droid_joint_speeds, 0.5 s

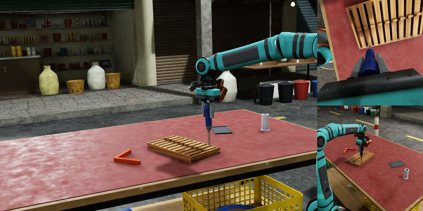R joints -13 -4 106 0 77 96, 599 127 174, -1 1 -100, 99 12 -1, 35. Base. Camera -666 1140 532, 85 -50 -19, -52 -85 -5

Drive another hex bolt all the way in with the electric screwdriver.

[0.01, 0.16, -0.18, 0.01, 0.27, -0.01, 0.77, 0.000, 0.000, 0.000]
